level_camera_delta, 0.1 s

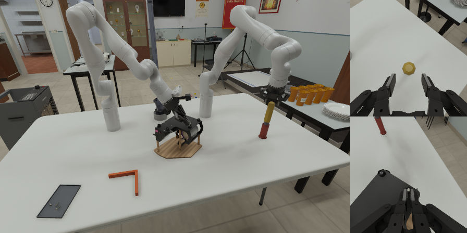R 49 445 752, 59 81 -6, -10 0 -100, 6. L 516 395 873, 25 87 43, 86 0 -50, 55. Camera 1410, -1 49 87, 100 1 0

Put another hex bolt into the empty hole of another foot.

R500503501500500500494 L500500500
